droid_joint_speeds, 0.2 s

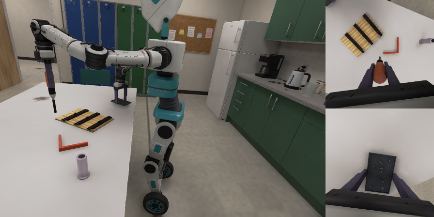R joints 81 35 -112 103 -104 66 91, 411 -152 31, 0 0 -100, -32 -95 0, 96. L joints 88 48 -68 65 80 -108 59, 555 402 297, 0 0 -100, -69 72 0, 35. Torso joints 403. Base. Camera -102 1124 578, 11 -91 -40, -98 -16 11

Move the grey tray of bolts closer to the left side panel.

[-0.10, -0.05, -0.03, -0.11, -0.07, -0.08, -0.01, 0.30, 0.00, 0.00, 0.00, 0.01, 0.00, 0.00, 0.00, 0.80, 0.000, 0.000, 0.000, 0.00]
